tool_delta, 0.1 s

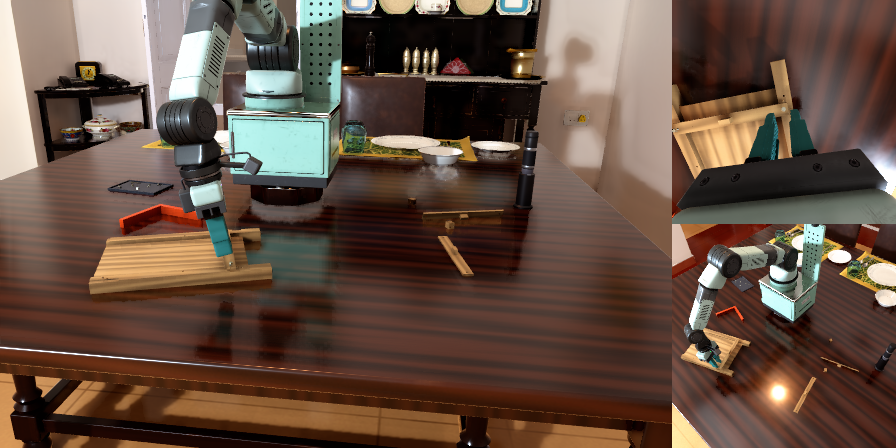R -195 364 923, 20 98 4, 22 0 -97, 20. Camera 429, 0 33 94, 100 -1 0

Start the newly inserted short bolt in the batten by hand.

R505500508501483500500
